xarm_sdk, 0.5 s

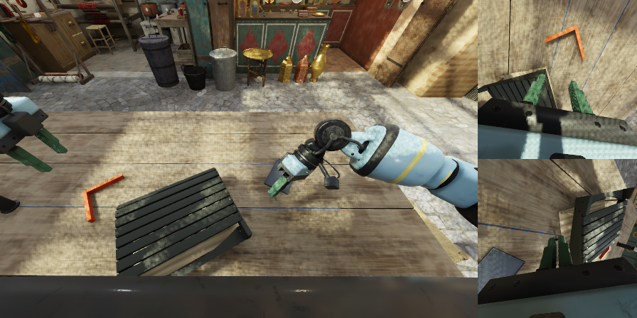R 415 -100 128, -29 54 -79, -46 65 61, 6. L 434 437 256, 0 0 -100, 100 6 0, 46. Base. Head 0 50. Camera 194 0 539, 64 0 -77, 0 -100 0
right.set_servo_cartesian([415.1, -99.7, 127.8, 142.5, 3.3, -147.6])
right.set_gripper_position(48)
left.set_servo_cartesian([433.7, 437.4, 256.4, 179.8, 0.0, 93.5])
left.set_gripper_position(353)
base.move(0.0, 0.0, 0.0)
head.move(0.1, 50.1)

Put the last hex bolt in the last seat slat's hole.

right.set_servo_cartesian([375.1, -68.5, 151.2, 142.5, 36.9, -114.6])
right.set_gripper_position(2)
left.set_servo_cartesian([433.7, 437.5, 256.3, 179.8, 0.0, 93.5])
head.move(0.0, 50.1)
